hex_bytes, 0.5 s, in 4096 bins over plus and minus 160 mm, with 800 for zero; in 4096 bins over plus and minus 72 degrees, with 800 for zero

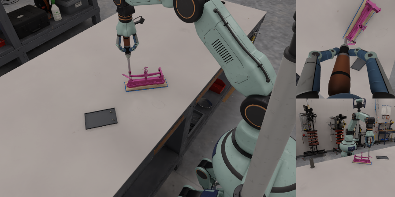R -103 609 909, -2 100 3, 16 4 -99, 22, tips 0 -25 145, 14 7 143, -14 6 144. Base. Camera 836, 0 73 69, 100 1 0

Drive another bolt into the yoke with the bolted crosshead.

7FD7FE80E800800800F2B800800800800800800800800800800800800
